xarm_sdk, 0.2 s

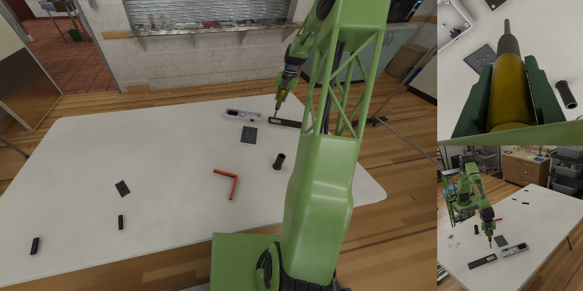R 867 -130 211, -12 7 -99, -48 -87 -1, 35. Base. Head 2 48. Camera 19 197 747, 67 2 -74, 3 -100 0
arm.set_servo_cartesian([867.0, -129.7, 210.8, -179.5, 7.9, -28.9])
arm.set_gripper_position(282)
base.move(0.0, 0.0, 0.0)
head.move(1.9, 47.9)

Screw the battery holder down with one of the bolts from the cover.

arm.set_servo_cartesian([917.0, -133.8, 200.5, -179.2, 7.5, -33.6])
arm.set_gripper_position(9)
base.move(-0.1, 0.0, 0.0)
